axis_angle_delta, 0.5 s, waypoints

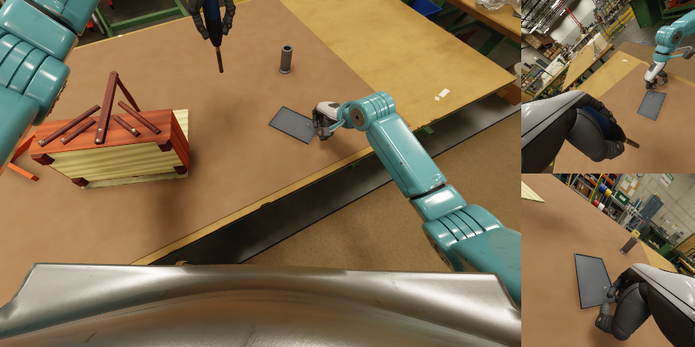R 562 -162 800, -1 10 -99, 97 25 1, 5, tips 18 32 106, 18 62 108, 7 43 74. L 637 107 1058, -2 0 -100, -55 83 1, 27, tips 15 -19 124, 23 -61 125, 7 -62 125. Base. Camera 129 1 1352, 46 1 -89, 2 -100 0

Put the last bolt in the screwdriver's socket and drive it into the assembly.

right position: 3.4 -0.7 -0.1; rotation: 0.18 0.00 -0.98 32.3; gripper: 0.6; thumb: 0.0 0.0 0.0; index: 0.0 0.0 0.0; middle: 0.0 0.0 -0.1
left position: -6.1 -9.5 0.3; rotation: 0.00 0.01 -1.00 21.8; gripper: 1.2; thumb: 0.1 -1.3 -0.2; index: -0.2 1.0 -0.4; middle: 0.0 0.8 -0.4
base: 0.0 0.0 0.0
